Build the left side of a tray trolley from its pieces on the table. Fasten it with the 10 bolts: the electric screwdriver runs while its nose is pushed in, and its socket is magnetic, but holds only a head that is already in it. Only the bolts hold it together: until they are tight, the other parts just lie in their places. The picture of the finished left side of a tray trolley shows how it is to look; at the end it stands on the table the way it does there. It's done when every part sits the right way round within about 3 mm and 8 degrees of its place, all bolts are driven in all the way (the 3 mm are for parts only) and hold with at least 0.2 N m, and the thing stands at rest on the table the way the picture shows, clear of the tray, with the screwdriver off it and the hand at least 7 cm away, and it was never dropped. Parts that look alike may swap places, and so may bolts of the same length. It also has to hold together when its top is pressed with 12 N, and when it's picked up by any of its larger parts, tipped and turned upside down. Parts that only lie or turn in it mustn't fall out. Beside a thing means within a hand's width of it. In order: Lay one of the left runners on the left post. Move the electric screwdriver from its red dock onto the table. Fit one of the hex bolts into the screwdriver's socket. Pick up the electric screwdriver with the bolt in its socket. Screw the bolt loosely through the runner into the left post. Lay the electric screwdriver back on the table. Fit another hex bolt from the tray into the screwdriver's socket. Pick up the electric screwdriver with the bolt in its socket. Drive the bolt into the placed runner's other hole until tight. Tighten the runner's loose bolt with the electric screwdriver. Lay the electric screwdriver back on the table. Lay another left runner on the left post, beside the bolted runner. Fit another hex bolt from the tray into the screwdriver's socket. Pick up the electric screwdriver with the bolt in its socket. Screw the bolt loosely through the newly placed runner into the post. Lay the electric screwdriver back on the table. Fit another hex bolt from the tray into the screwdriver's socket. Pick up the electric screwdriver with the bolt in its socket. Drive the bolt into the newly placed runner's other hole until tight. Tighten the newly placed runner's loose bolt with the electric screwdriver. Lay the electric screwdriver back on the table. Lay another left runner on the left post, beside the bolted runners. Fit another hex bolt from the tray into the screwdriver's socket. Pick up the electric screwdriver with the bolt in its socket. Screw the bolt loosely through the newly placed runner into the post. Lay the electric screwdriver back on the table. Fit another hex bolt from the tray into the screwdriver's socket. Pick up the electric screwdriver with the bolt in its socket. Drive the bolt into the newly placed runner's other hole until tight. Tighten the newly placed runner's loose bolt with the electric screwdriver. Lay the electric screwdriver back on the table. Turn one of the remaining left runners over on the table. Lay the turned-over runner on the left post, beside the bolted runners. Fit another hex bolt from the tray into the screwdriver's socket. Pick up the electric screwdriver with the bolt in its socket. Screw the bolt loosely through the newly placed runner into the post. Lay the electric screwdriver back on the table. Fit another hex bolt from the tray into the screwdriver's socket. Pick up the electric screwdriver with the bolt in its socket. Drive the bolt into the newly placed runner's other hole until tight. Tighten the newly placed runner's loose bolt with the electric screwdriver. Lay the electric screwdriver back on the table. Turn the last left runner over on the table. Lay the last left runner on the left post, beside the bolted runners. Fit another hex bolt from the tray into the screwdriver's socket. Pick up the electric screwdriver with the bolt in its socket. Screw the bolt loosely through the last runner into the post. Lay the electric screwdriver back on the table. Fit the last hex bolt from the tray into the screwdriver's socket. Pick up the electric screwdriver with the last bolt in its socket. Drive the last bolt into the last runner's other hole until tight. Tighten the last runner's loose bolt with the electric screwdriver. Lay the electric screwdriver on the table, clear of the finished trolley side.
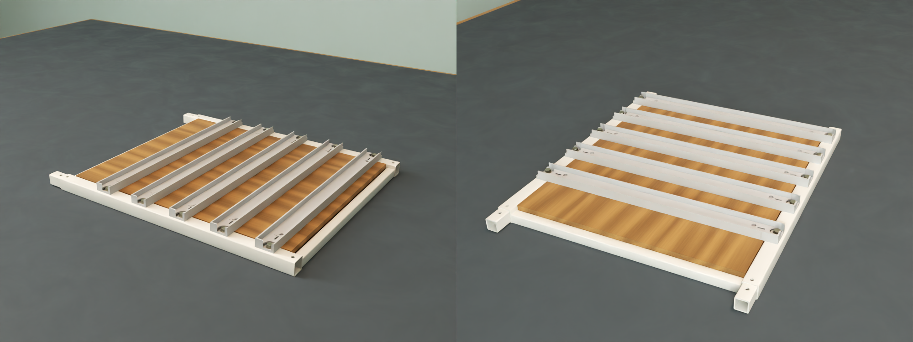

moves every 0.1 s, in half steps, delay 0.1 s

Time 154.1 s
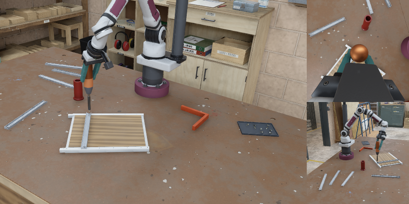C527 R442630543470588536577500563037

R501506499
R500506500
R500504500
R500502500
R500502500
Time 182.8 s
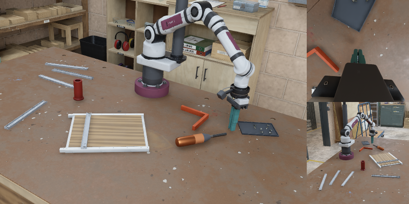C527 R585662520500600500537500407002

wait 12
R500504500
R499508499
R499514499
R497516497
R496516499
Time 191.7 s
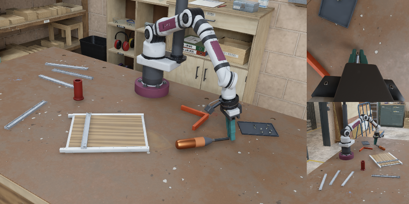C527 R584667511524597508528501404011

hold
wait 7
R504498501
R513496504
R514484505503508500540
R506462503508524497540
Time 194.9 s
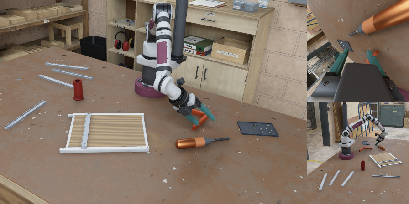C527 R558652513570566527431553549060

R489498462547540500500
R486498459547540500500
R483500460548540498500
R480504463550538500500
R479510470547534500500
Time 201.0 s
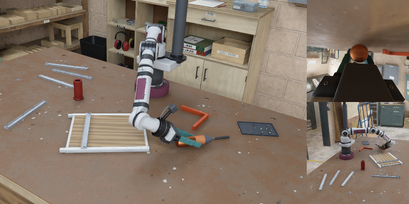C527 R550664500584548525470502596037

R468436473470496500500
R450442459459492500500
R440456447453490503500
R437470439449490505500
R437478436448488506500
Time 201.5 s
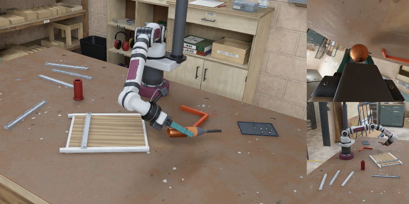C527 R537651488581557511463536586037

R435482437449488510500
R436484440451486512500
R433484443450486513500
R430482446450484516500
R425482452451482517500
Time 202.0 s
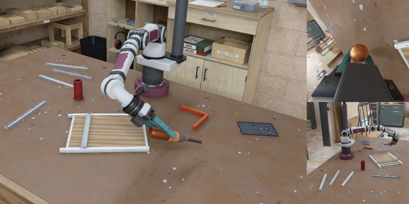C527 R519646473573568493446563556037

R424482459454480520500
R420480466454480523500
R417480478456478527500
R416476490459478527500
R417474502463476528500
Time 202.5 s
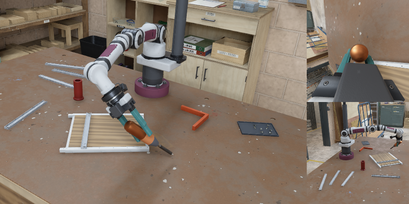C527 R498641466560577477425564516037

R421474511464476530500
R424474520469476531500
R424472525473474532500
R423472532474472533500
R422472537474474533500
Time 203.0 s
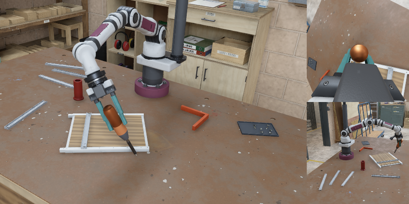C527 R477634471543583465410538480037

R421468538480474533500
R421466535483474533500
R422470531487476532500
R430478525490480526500
R447490516492484520500
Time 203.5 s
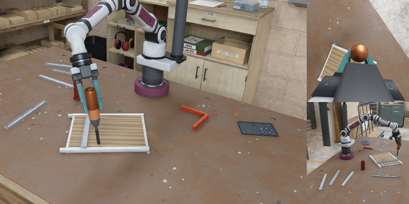C527 R456627480526587459410507456037

R464502510495490514500
R482510505
R493510502
hold
R500500500
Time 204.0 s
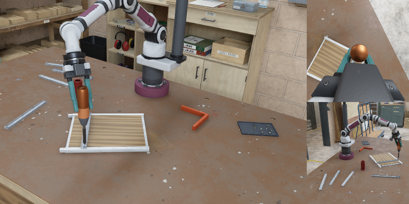C527 R451629481523588459412500452037

hold
hold
hold
hold
hold
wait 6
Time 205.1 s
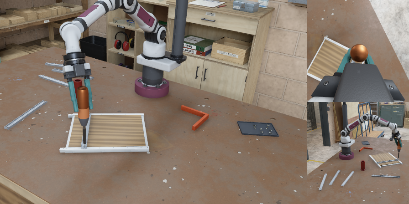C527 R451629481523588459412500452037

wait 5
R499500501
R499502501
R497504503
R497504503
R499502501
R500502500
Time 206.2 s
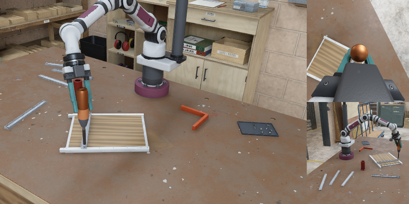C527 R451630482523588459412500452037

R500502500
R500502500
hold
R500500500
R500500500
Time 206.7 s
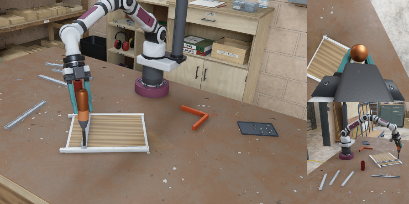C527 R451631482523588459412500452037

R500500500
R500500500
R499500501
R499500501
hold
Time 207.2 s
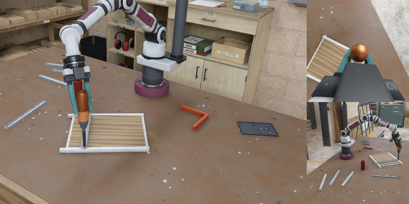C527 R451632482523588459412500452037

R500498500500498500500
hold
hold
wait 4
R501500501
R501502501
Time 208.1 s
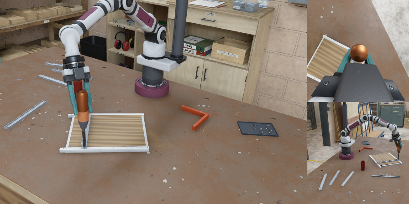C527 R451632482523588459413500451037

R501502501
R501500501
R500500500
hold
R499500499
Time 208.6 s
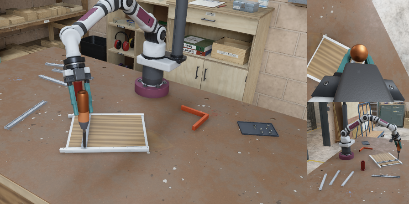C527 R451633482523588459413500451037

hold
R501500499
R503500497
R504500498
R504500501
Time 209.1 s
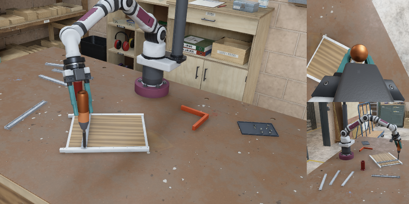C527 R451633481523588459413500451037

R503500503
R500500503
R499500504
R497502503
hold
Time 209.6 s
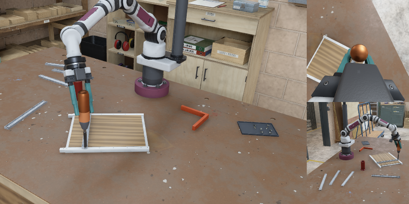C527 R452633482523588458413500451037

R497502500
R496500499
hold
R497502497
hold
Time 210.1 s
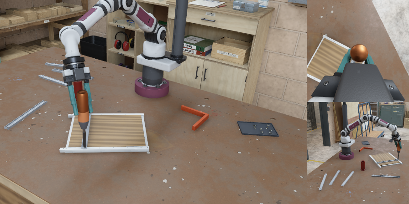C527 R451633482523588459413500451037

hold
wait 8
R501500499
R503498500
hold
R506500500
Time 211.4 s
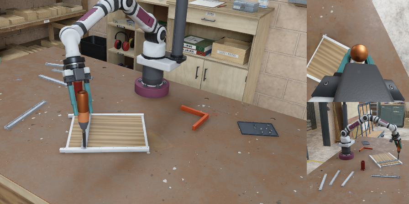C527 R451633482523588459413500451037

hold
R504498501
hold
hold
hold
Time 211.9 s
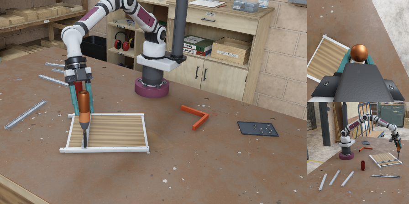C527 R452633482522588459413499451037

hold
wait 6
R500502500
R499506499
R499506499
R499506499
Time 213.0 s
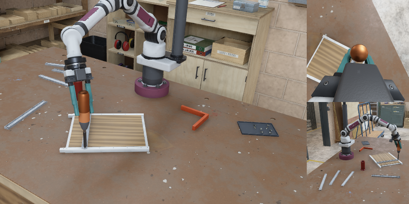C527 R452633482523588459413500451037

R500508500
hold
R500506500
R500508500
hold
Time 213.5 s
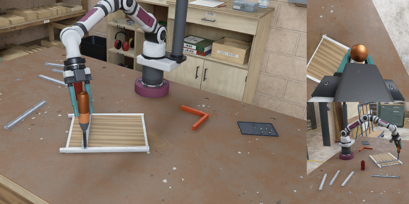C527 R452634482523588459413500451037

hold
R501508499
hold
hold
R500508500
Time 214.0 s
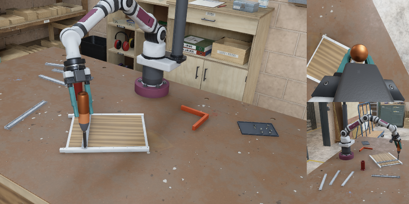C527 R452634482523588459413500451037

hold
R500510500
hold
hold
hold
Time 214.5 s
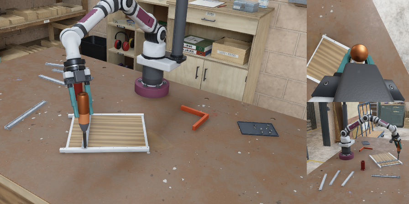C527 R451634482523588459413500451037

hold
R501508499
hold
R500508500
R500510500
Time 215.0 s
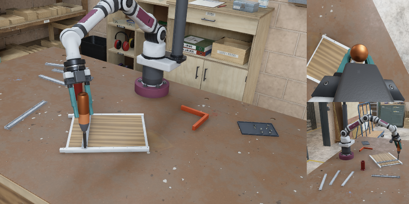C527 R452635482523588459413500451037

hold
hold
hold
hold
hold
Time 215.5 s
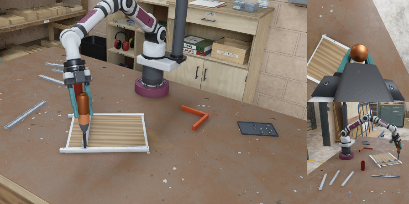C527 R451635482523588459413500451037

R501508499
hold
R500508500
R500508500
hold
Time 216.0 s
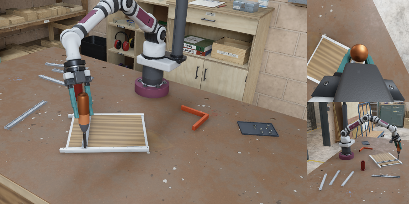C527 R451635482523588459413500451037

hold
hold
hold
hold
hold
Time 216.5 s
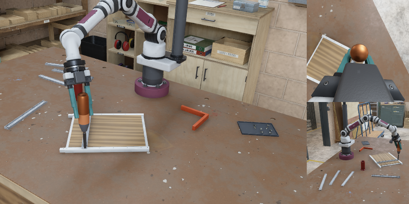C527 R451635482523588459413500451037

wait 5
R500502500
R500494500
R490494510494500492500
R474498522485500481500
R464502530481500474500
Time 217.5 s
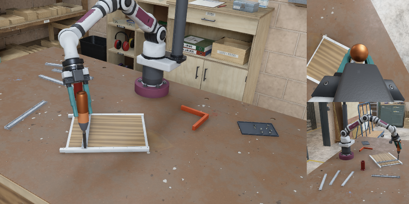C527 R449634483530583452413504451037

R463504531482500475500
R463506531482500475500
R466508528482500475500
R474504519489500482500
R488494510497500494500
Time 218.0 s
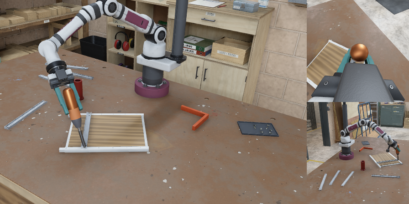C527 R441635490548562439415516449037

R496492504
hold
hold
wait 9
R500496500
R499488501
